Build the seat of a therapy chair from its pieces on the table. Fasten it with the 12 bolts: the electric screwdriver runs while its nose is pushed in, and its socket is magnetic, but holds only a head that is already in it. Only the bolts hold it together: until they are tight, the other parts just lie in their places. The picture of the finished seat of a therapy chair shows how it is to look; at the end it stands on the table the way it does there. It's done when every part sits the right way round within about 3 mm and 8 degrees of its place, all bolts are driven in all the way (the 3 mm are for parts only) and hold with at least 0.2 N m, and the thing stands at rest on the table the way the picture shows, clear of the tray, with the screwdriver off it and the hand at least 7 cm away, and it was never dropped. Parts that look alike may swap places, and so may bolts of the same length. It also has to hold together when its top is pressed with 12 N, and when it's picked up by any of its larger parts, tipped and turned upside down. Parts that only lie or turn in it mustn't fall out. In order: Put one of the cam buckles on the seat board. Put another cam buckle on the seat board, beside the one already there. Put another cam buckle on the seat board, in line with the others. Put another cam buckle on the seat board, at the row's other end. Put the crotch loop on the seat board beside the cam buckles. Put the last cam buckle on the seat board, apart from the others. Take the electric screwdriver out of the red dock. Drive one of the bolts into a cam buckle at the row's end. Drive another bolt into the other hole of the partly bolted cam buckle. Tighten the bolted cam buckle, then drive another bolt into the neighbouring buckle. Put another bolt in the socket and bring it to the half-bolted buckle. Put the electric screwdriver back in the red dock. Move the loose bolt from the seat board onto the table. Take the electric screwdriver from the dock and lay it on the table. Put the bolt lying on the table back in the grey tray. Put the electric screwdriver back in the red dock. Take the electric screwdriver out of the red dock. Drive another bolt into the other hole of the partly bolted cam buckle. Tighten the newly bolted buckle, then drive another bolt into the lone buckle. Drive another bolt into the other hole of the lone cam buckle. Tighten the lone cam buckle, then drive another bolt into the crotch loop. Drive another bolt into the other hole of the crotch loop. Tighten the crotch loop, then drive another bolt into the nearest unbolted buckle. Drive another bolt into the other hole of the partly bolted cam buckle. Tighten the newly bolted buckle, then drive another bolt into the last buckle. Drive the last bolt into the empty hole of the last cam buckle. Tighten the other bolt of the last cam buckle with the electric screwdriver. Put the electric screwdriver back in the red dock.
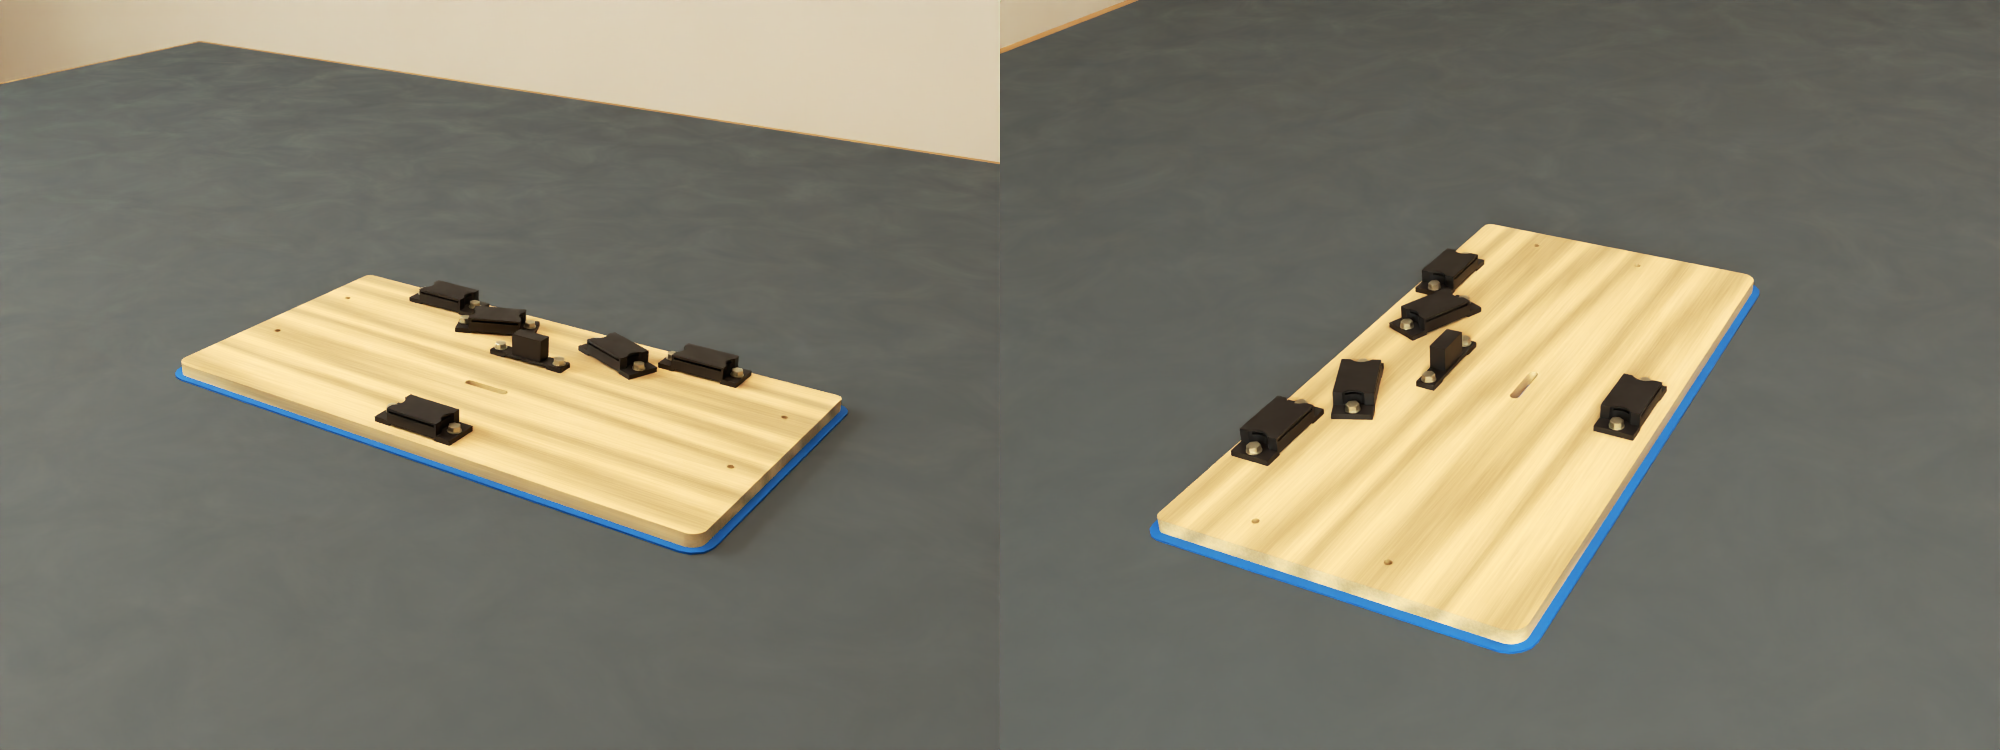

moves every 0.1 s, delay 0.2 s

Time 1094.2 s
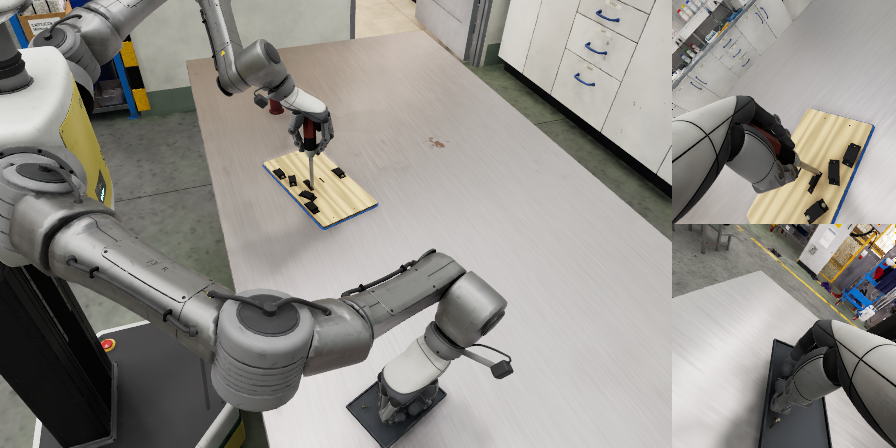C542 R530697348503600497409501460000t518539622i519563623m507547580r489543571e479616327 L486665499496600502400496496019t515470634i526434635m507434635r489453560e415579565

L499500499t492470489
L501500499t492470489
Ri499501501 L498500499t492470489
L496500500t492470489
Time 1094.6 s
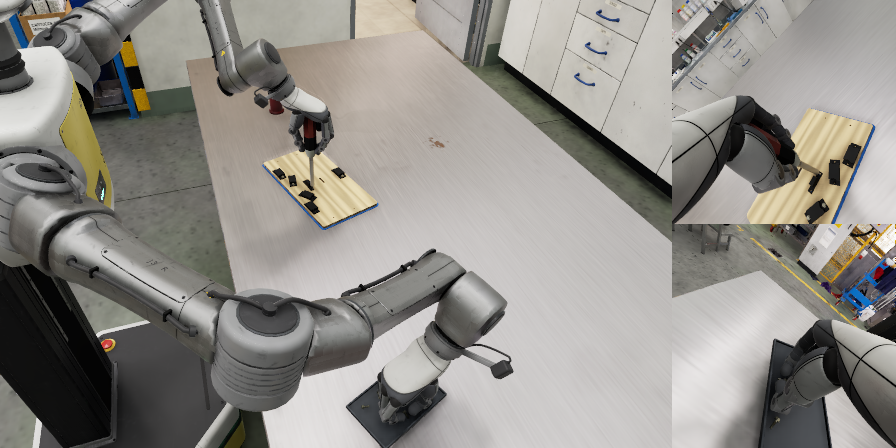C542 R530697348503600497409501460000t518539622i519563624m507547580r489543571e479616327 L486665498496600502400496496019t515470634i526434635m507434635r489453560e415580565

L500500501t492470489
L502501502t492470489
L499500501t492470489
L496500500t492469489
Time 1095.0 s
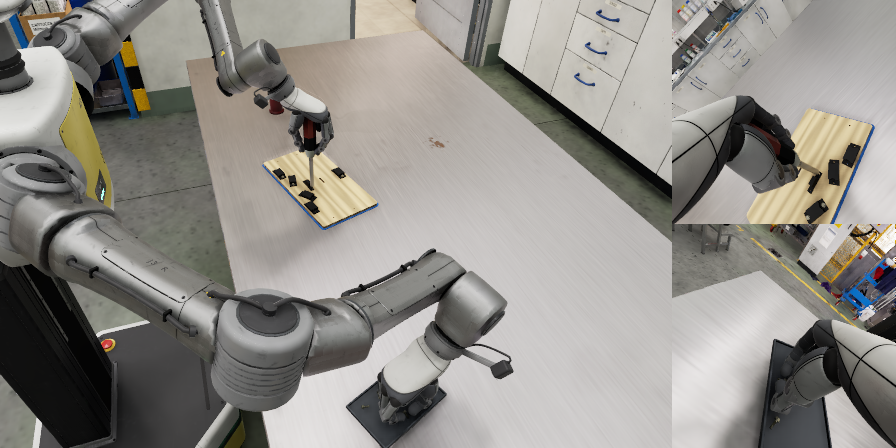C542 R530697348503600497409501460000t518539622i519563624m507547580r489543571e479616327 L486665498496600502400496496019t515470634i526434635m507434635r489453560e415580565

L498501500t492470489
Lt492470489
L500501500t492470489
Lt492470489
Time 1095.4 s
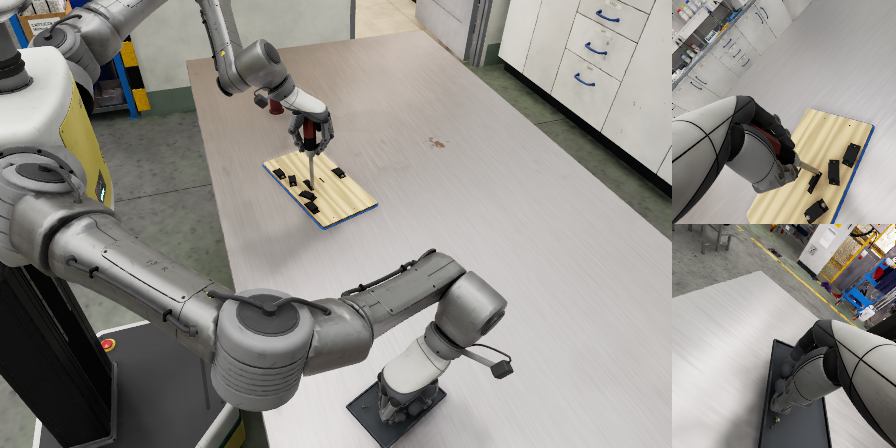C542 R530697348502600497409501460000t518539622i519563624m507547580r489543571e479616327 L485665498496600502400496496019t515470634i526434635m507434635r489453560e415580565

Lt492470489
Lt492470489
Lt492470489
Lt492470489
Lt492470489
Lt492470489
Lt492470489
Lt492470489
Lt492470489
Lt492470489
Lt492470489
Ri500501501 Lt492470489
Lt492470489
Lt492470489
Lt492470489
Lt492470489
Ri499501501 Lt492470488
Lt492470488
Lt492470488
Lt492470489
Lt492470489
Lt492470489i497514494
Lt492470489
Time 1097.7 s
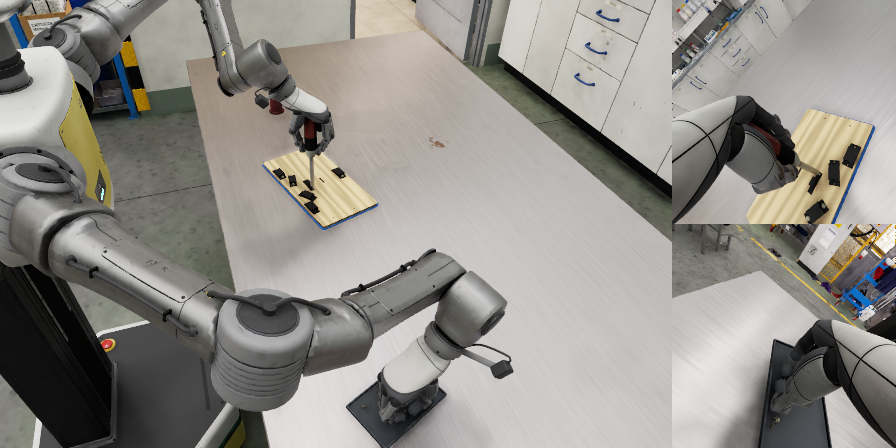C542 R530697348502600497409501460000t518539622i519563624m507547580r489543571e479616327 L485665498496600502400496496019t515470634i526434634m507435635r489453560e415580565

Lt492470489
Lt492470489
Lt492470489i497514495
Lt492470489
L499497500t492470489
L500492500t492470489
L502488501t492470489e500490496
L502487501t492470489
L501490500t492470489
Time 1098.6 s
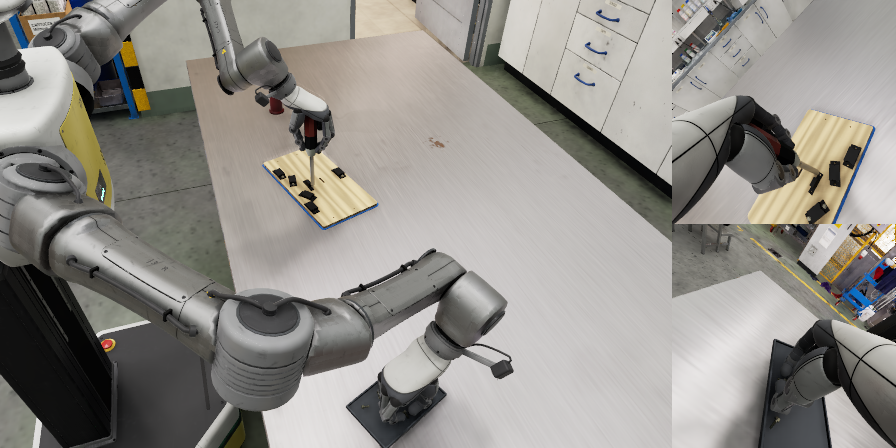C542 R530697348502600497408501460000t518539622i519563624m507547580r489543571e479616327 L486663499496600502400496496019t515470634i526434634m507434635r489453560e415578565

Lt492470489
Lt492470489
Ri500501500 Lt492470489
Lt492470489
Lt492470489
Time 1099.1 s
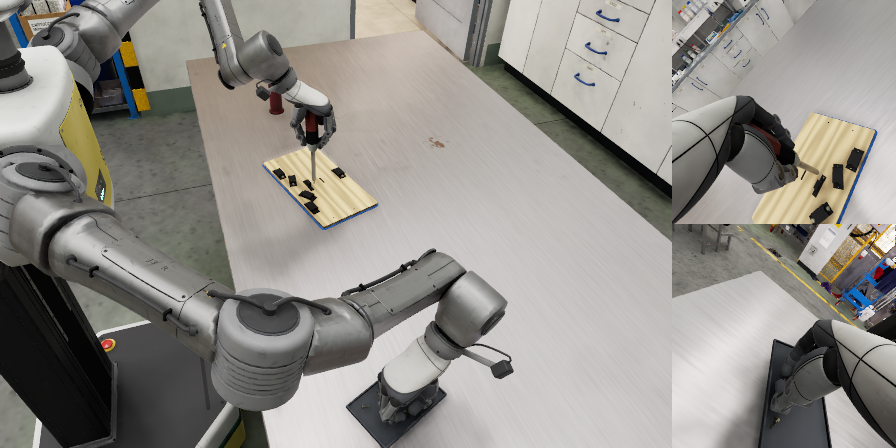C542 R530697348502600497409501460000t518539622i519563624m507547580r489543571e479616327 L487661499496600502400496496019t515470634i526434634m507434635r489453560e414576564

Lt492470489
Lt492470489
Lt492470489
Ri499500501 Lt492470489
Lt492470489
Lt492470489
Lt492470489
Lt492470489
Lt492470489
Lt492470489
Lt492470489
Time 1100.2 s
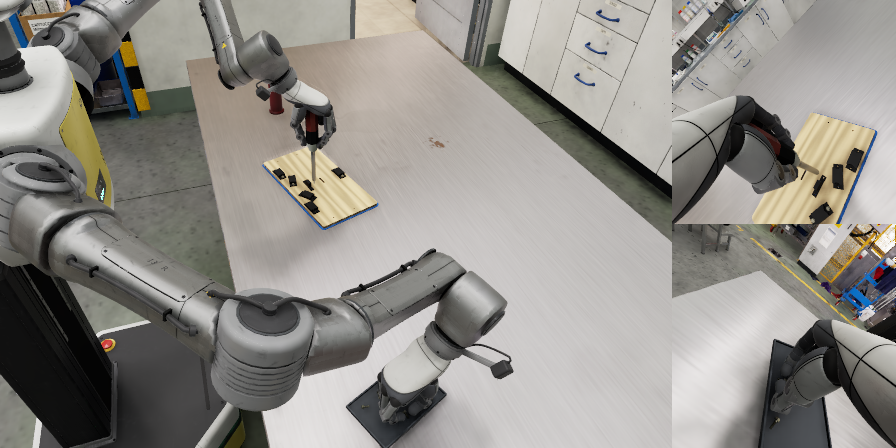C542 R530697348502600497408501460000t518539622i519563624m507547580r489543571e479616327 L487661499496600502400496496019t515470634i526434634m507434635r489453560e414576564

Lt492470489
Lt492470489
Lt492470489
Lt492470489
Lt492470489
Lt492470489
Lt492470489
Lt492470489
Lt492470489
Lt492470489
Lt492470489
Lt492470489
Lt492470489
L498500500t492470489
L497504499t492470489
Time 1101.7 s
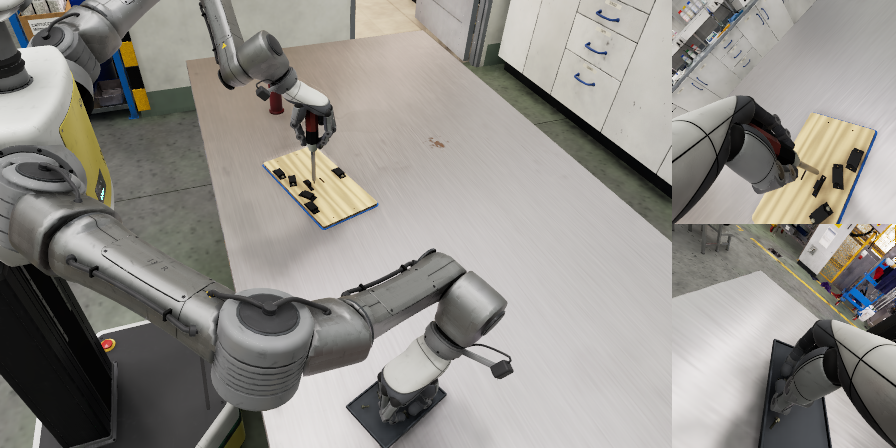C542 R530697348502600497408501460000t518539622i519563624m507547580r489543571e479616327 L487661499496600502400496496019t515470634i526434634m507434635r489453560e414576564

L496507499t492470489
L496508500t492470489
L497507500t492470489
Ri500501500 L499503500t492470489
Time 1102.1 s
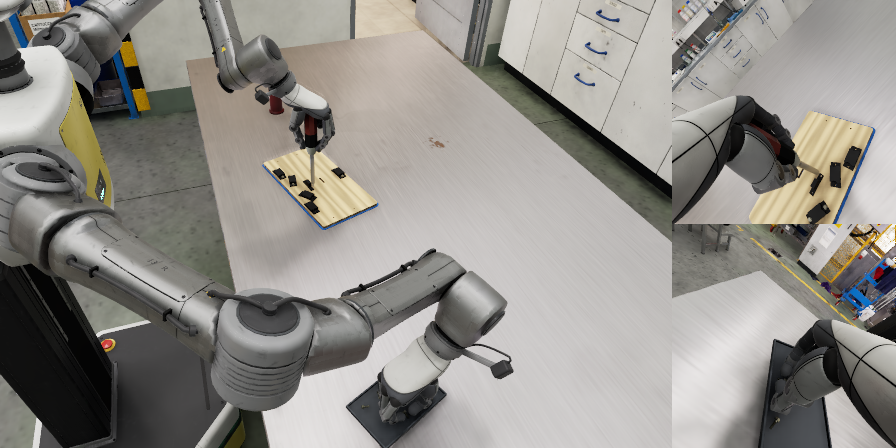C542 R530697348502600497408501460000t518539622i519563624m507547580r489543571e479616327 L486664498496600502400496496019t515470634i526434634m507434635r489453560e415578565

L499501500t492470489
L495500500t492470489
Lt492470489
L500500500t492470489
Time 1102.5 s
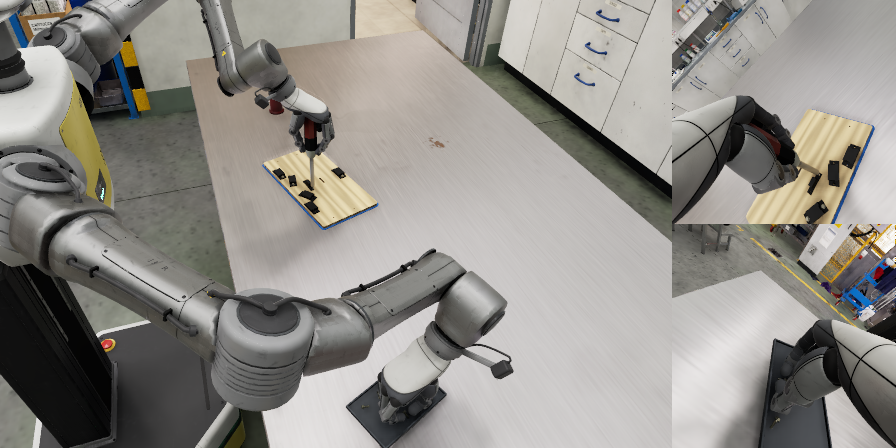C542 R530697348502600497409501460000t518539622i519563623m507547580r489543571e479616327 L485665498496600502400496496019t515470634i526434634m507434635r489453560e415579565

Ri499500501 Lt492470489
L498498499t492470489
Lt492470489
L500498500t492470489
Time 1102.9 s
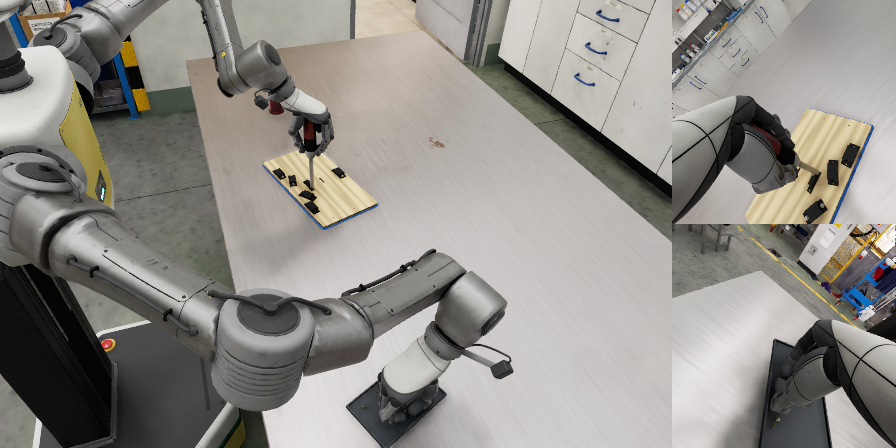C542 R530697348502600497408501460000t518539622i519563624m507547580r489543571e479616327 L485665498496600502400496496019t515470634i526434634m507434635r489453560e415580565

L502499501t492470489
L498499502t492470489
L496499503t492470489
L499499503t492470489
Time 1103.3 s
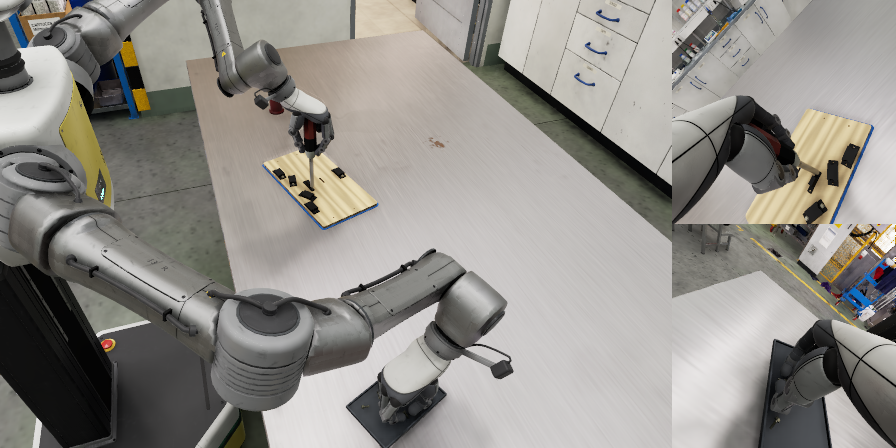C542 R530697348502600497408501460000t518539622i519563624m507547580r489543571e479616327 L485665498496600502400496496019t515470634i526434634m507434635r489453560e415580565

L501498502t492470489
L498498501t492470489
L496498500t492470489
L500499499t492470489
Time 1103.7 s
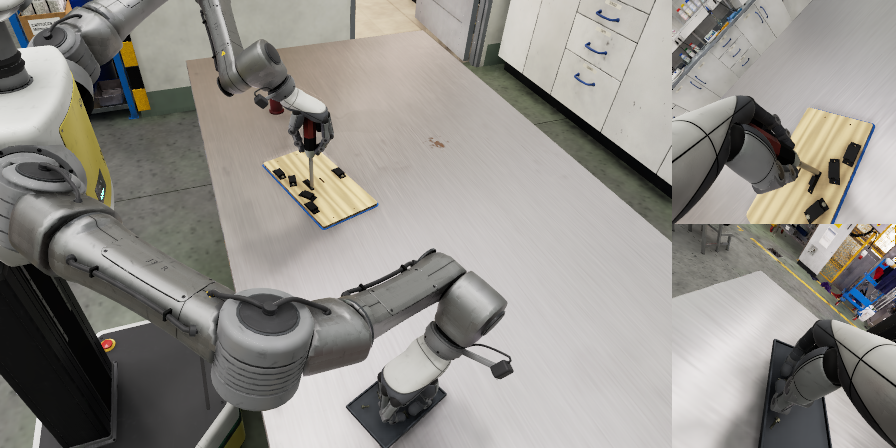C542 R530697348502600497408501460000t518539622i519563624m507547580r489543571e479616327 L485665499496600502400496496019t515470634i526434634m507434635r489453560e414580566

L503499498t492470489
L499499498t492470489
L496499499t492470489
Lt492470489
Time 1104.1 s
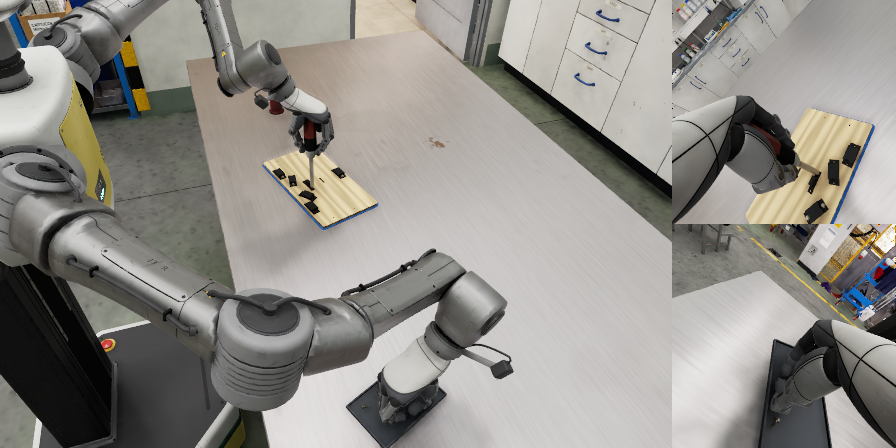C542 R530697348502600497409501460000t518539622i519563624m507547580r489543571e479616327 L485666498496600502400496496019t515470634i526434634m507434635r489453560e415580565

L500499500t492470489
Lt492470489
Lt492470489
Lt492470489
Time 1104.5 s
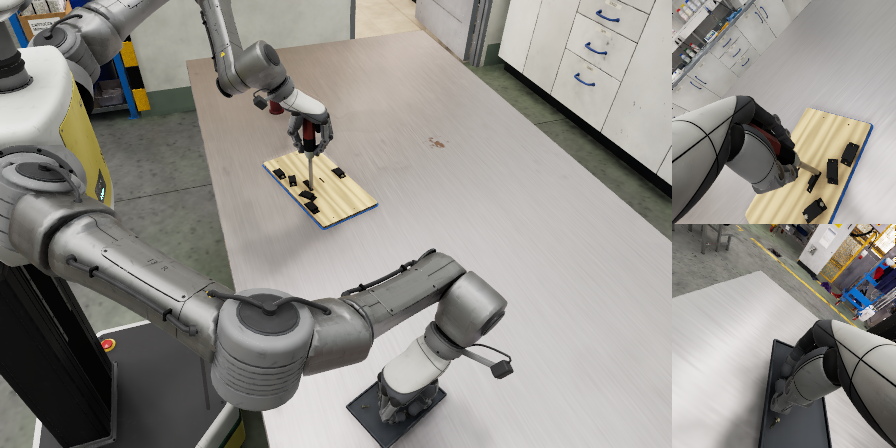C542 R530697348502600497408501460000t518539622i519562624m507547580r489543571e479616327 L485666498496600502400496496019t515470634i526434634m507434635r489453560e415580565

Lt491470489
Lt491470489
Lt491470489
Lt491470489
Lt491470489
Lt491470489
Lt491470489
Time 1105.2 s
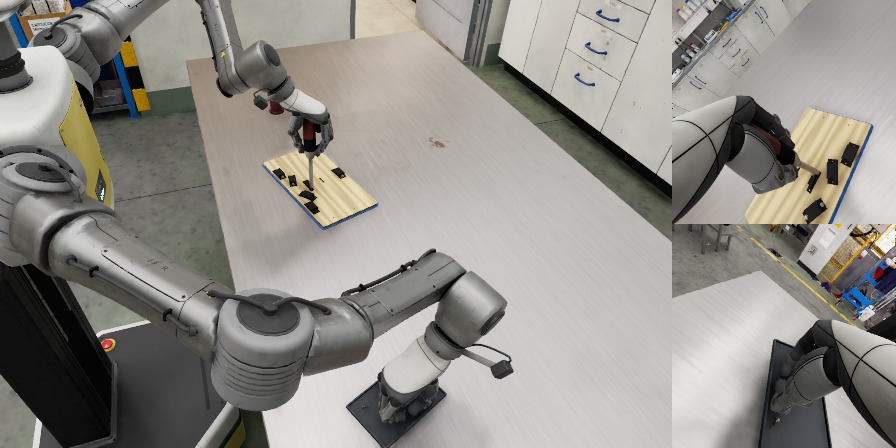C542 R530697348502600497408501460000t518539622i519562624m507547580r489543571e479616327 L485666498496600502400496496019t515470634i526434634m507434635r489453560e415580565

Lt491470489
Lt491470489
Ri500501500 Lt491470489
Lt491470489
Lt491470489
Lt491470489
Lt491470489
Lt491470489
Lt491470489
Lt491470489
Ri499500501 Lt491470489
Lt491470489i497515494
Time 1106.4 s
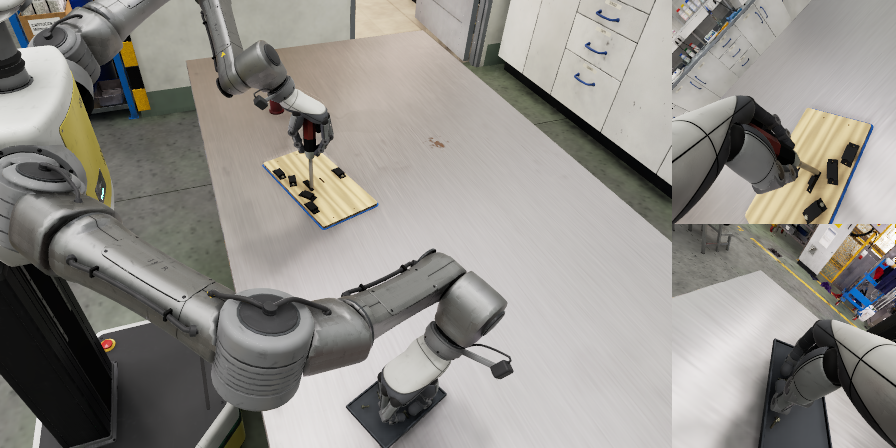C542 R530697348502600497408501460000t518539622i519563624m507547580r489543571e479616327 L485666498496600502400496496019t515470634i526434634m507434635r489453560e415580565

Lt491470489
Lt491470489
Lt491470489
Ri499501501 Lt491470489
Lt491470489
L499498501t491470489
L500498502t491470489
L500498502t491470489
Lt491470489
Lt491470489
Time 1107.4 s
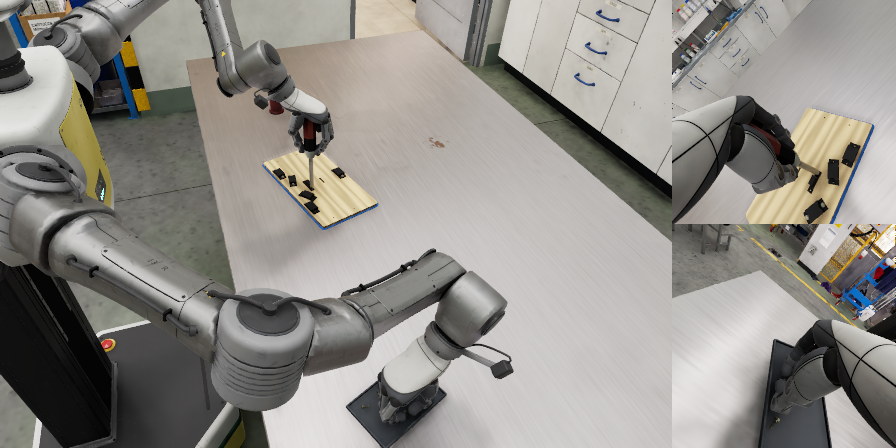C542 R530697348502600497408501460000t518539622i519563624m507547580r489543571e479616327 L485666499496600502400496496019t515470634i526434634m507434635r489453560e415580566

Lt491470489
Lt491470489
Lt491470489
Lt491470489
Lt491470489
Lt491470489
Ri499501500 Lt491470489
Lt491470489
Lt491470489
Lt491470489
Lt491470489
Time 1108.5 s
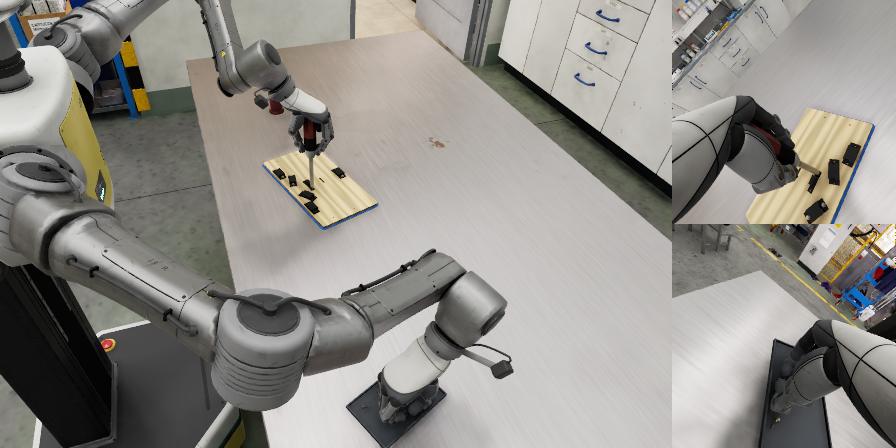C542 R530697348502600497409501460000t518539622i519563623m507547580r489543571e479616327 L485666499496600502400496496019t515470634i526434634m507434635r489453560e415580566

Lt491470489
Lt491470489
Lt491470489
Lt491470489m500512495
Ri499500501 Lt491470489
Lt491470489m499511495
Lt491470489m499511495
Lt491470489
Lt491470489
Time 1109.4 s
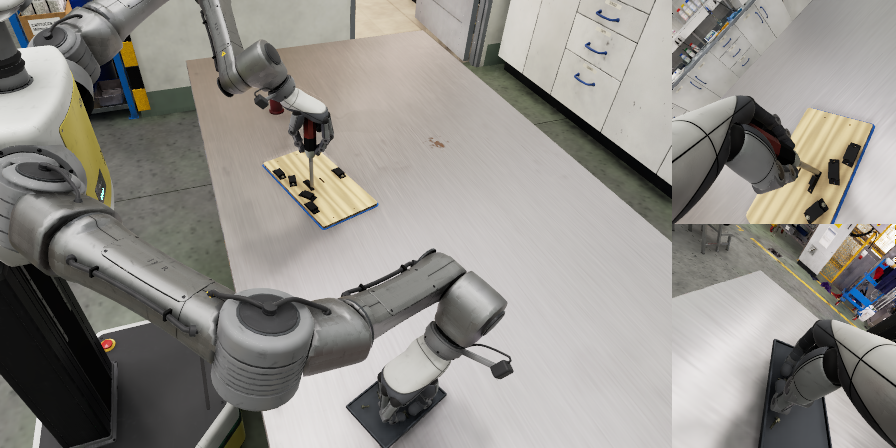C542 R530697348502600497409501460000t518539622i519562624m507547580r489543571e479616327 L485666499496600502400496496019t515470634i526434634m507434635r489453560e415580566

Lt491470489
Ri499501501 Lt492470489
Lt492470489
Lt492470489
Lt492470489
Lt492470489
Rt500501500i500499500 Lt492470489
R499501501t501505500i501495500 L500499500t492470489
R499502501 L501501501t492470489
Rt501505500i501495500 Lt492470489e503499497
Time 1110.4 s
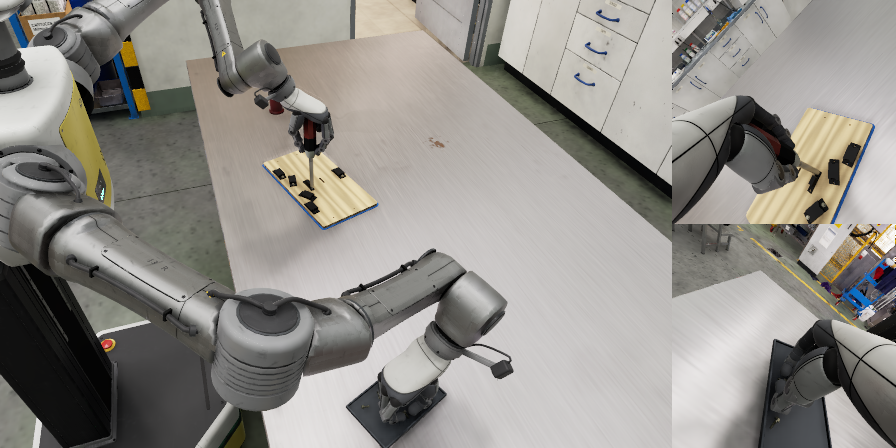C542 R530697348502600497408501460000t518540622i519561624m507547580r489543571e479616327 L485666499496600502400496496019t515470634i526434634m508434635r489453560e415580565

Rt500501500i499500500 L499501501t492470489
Rt500504499i500497499m500500498r500500499 L497500500t492470489
Rt500505498i500496498m500500496r500500497 L495500500t492470489
L498500501t492470489
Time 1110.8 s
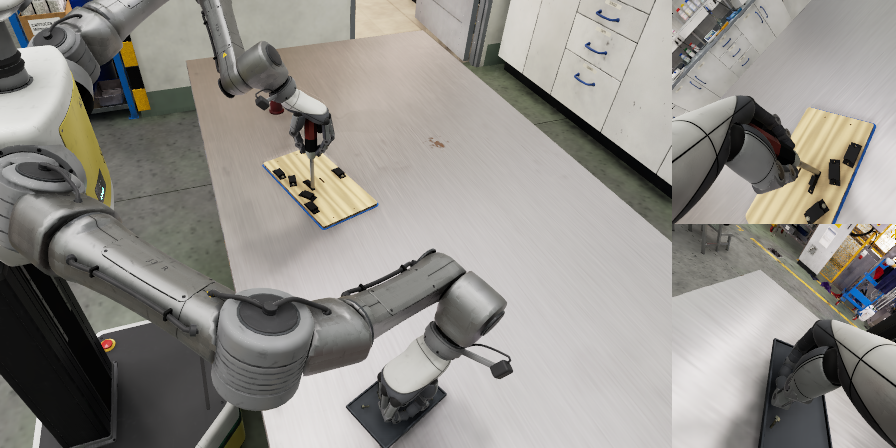C542 R530698349503600497408501460000t519544622i520557623m507547580r489543571e479616327 L485666499496600502400496496019t515470634i526434634m508434635r489453560e415580565

Rt500504499m500500497r500500497 L502500502t492470489
Rt500504499m500500497r500500497 L500500501t492470489
Rt500504499m500500497r500500497 L496499500t492470489
Rt500504499m500500497r500500497 L498499499t492470489
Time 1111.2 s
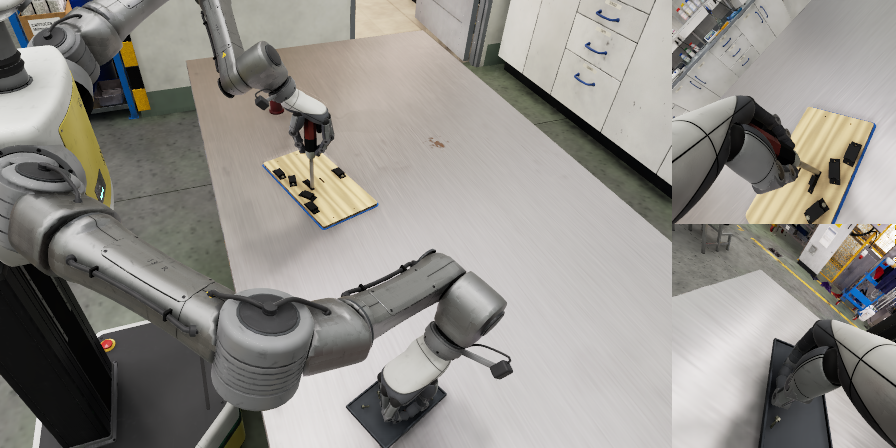C542 R530698349503600497409501460000t519544622i520556623m507547576r489543567e479616327 L485667499496600502400496496019t515470634i526434634m508434635r489453560e415580566

Rt500504499m500500497r500501497 L502499499t492470489
Rt500504499m500500497 L500499499t492470489
Rt500504499 L496500499t492469489i497514495
Rt500504499m500501498r500501499 L498500499t492470489
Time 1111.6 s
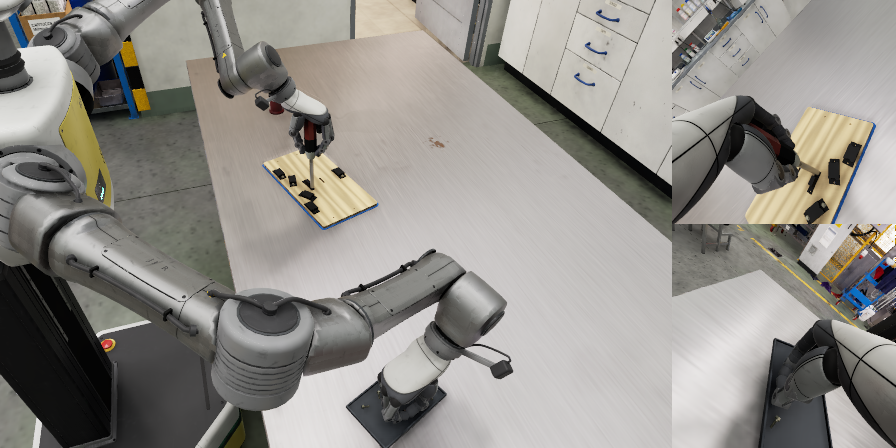C542 R530698349503600497409501460000t519545622i520557623m507547572r489544563e479616327 L485667499496600502400496496019t515470634i526434634m508434635r489453560e415580565

Rt500504499 L502500500t492470489m499512495
Rt500504498r499501499 L501500501t492470489
Rt500504498 L497501501t492469489m499511495
Rt500504499 Lt493469489
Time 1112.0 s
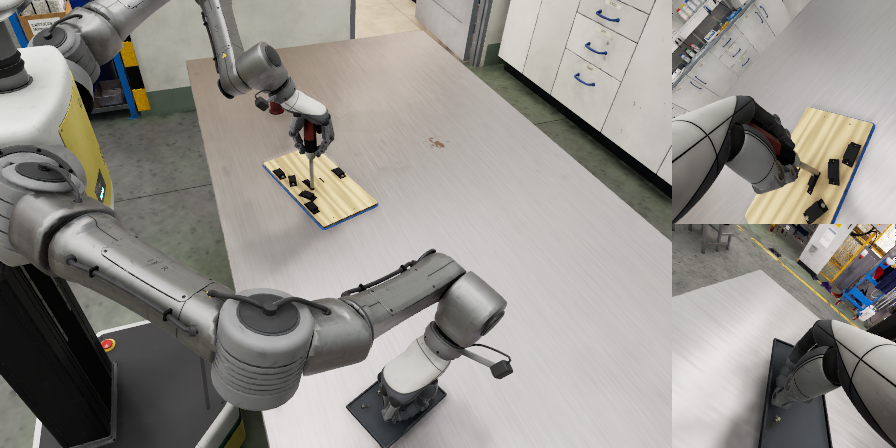C542 R530698349503600497409501460000t519545622i520557623m507548570r489545562e479616327 L485667499496600502400496496019t515470634i526435634m508435635r489453560e415580565

Rt500504499 L499501500t492470489
Rt500504499 L500502500t493470489
Rt500504498 L500503500t493470489
Rt500504498 L499504501t493469489
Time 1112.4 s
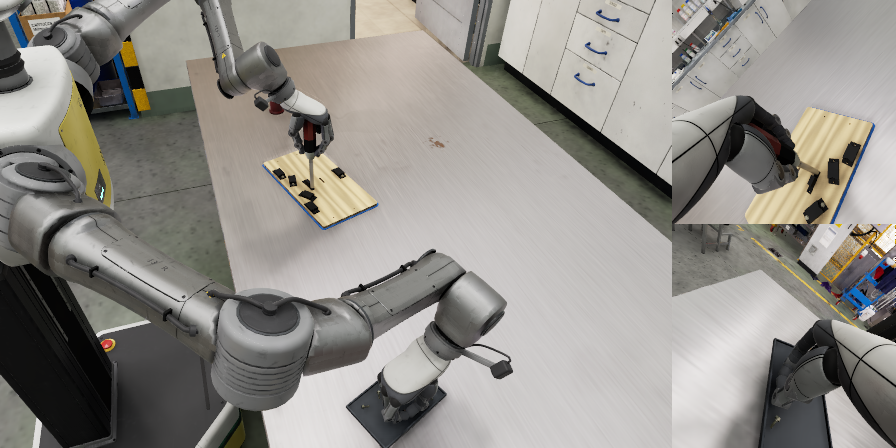C542 R530698349503600497409501460000t519544622i520556623m507548570r489546562e479616327 L485667499496600502400496496019t515470634i526435634m508435634r489453560e415581565

Rt500504499 L499505501t493469489
Rt500504499 Lt493469489
Rt500504499 Lt493469489
Rt500504498 Lt493469489
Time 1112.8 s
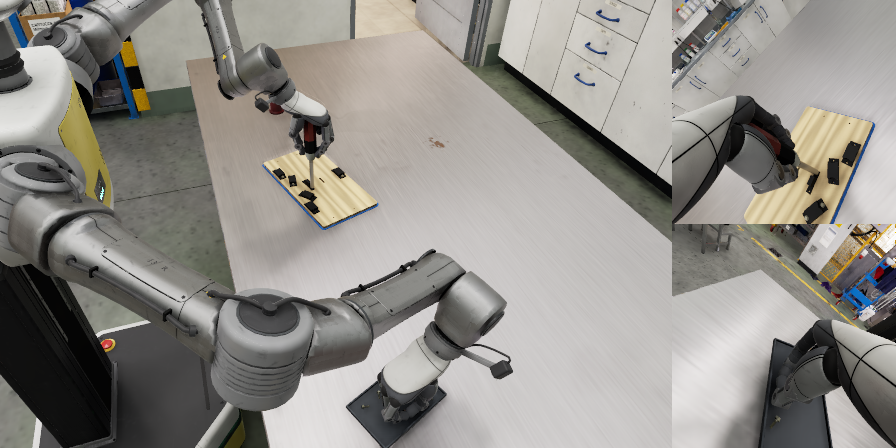C542 R530698349503600497409501460000t519544622i520556623m507548570r489546562e479616327 L485667499496600502400496496019t515470634i526435634m508435634r489453560e416581565

Rt500504498 Lt493469489
Rt500504499 Lt493469489
Rt500504499 Lt493469489
Rt500504499 Lt493469489
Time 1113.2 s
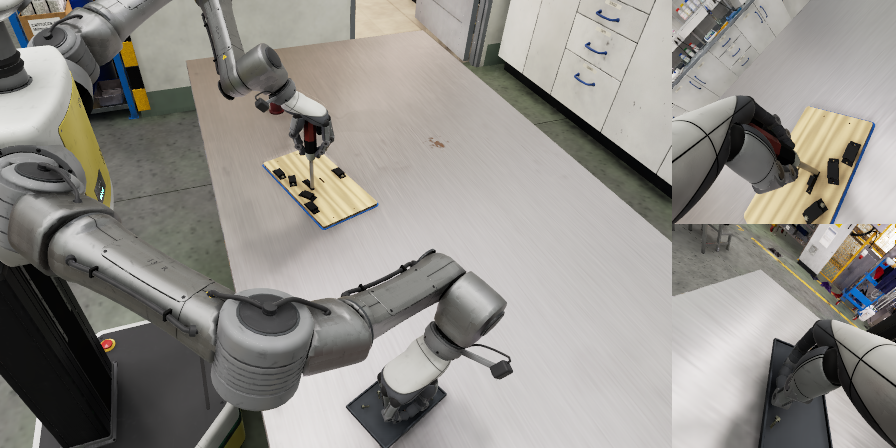C542 R530698349503600497409501460000t519544622i520556622m507548570r489546562e479616327 L485668499496600502400496496019t515470634i526435634m508435634r489453560e416581565

Rt500504498 Lt493469489
Rt500504498 Lt493469489
Rt500504499 Lt493469489
Rt499504499 Lt493469489
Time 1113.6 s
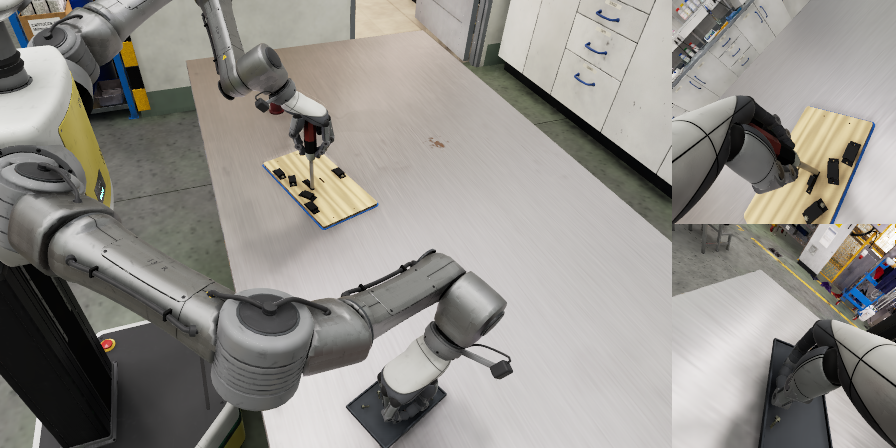C542 R530698349503600497409501460000t519544622i520556622m507548570r489546562e479616327 L485668499496600502400496496019t515470634i526435634m508435634r489453560e416581565

Rt499504499 Lt493469489
Rt499504498 L499501500t493469489
Rt499504498 L499497500t493469489
Rt499504499 L499488500t493469489
